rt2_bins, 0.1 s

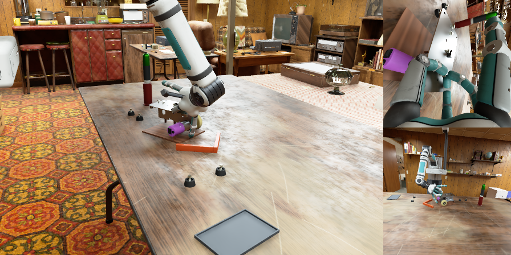R 659 169 109, 10 90 -43, 95 5 32, 6, tips 0 -12 131, 100 -33 139, 6 6 132, -8 11 133, -100 -32 139. Base. Camera 230 -858 437, 38 86 -35, 92 -40 0

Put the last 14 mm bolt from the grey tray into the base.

0 128 128 128 128 128 128 240 128 127 128 128 128 128 128 128 128 128 128 128 128 128 128 128 128 128
